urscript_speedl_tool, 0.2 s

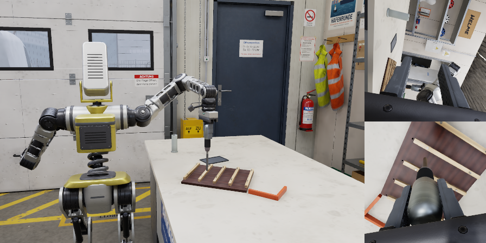R 123 311 1370, 0 100 0, -37 0 93, 35. L -565 329 1776, 98 0 20, 0 -100 0, 40. Base. Camera 1301, 0 17 98, 100 0 0

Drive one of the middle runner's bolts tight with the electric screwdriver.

speedl(in_tool([-0.082, -0.044, -0.001, -0.01, 0.01, 0.70]), a=5) # right
rq_move(197) # right
speedl(in_tool([0.000, 0.000, 0.000, 0.00, 0.00, 0.00]), a=5) # left
rq_move(162) # left
set_base([0.000, 0.000, 0.00])
